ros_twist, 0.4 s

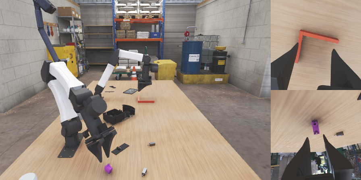R 245 -470 59, 46 -40 -79, 64 77 -1, 32. L 399 292 105, -8 0 -100, -3 100 1, 75. Camera 368 -1014 498, 0 96 -30, 100 -1 -1

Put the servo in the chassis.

right_twist: {linear: {x: 0.018, y: -0.013, z: -0.055}, angular: {x: 0.08, y: 0.06, z: 0.02}}
right_gripper: {position: 0.032}
left_twist: {linear: {x: 0.000, y: 0.000, z: 0.000}, angular: {x: 0.00, y: 0.00, z: 0.00}}
left_gripper: {position: 0.075}
